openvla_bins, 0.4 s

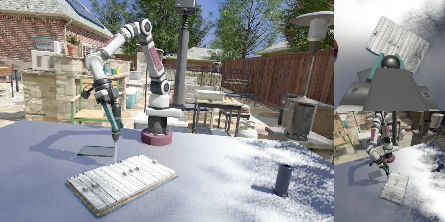R -177 55 753, 34 94 5, -33 17 -93, 31. Camera 396, 7 -97 -21

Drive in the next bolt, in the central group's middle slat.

127 137 130 128 128 128 0
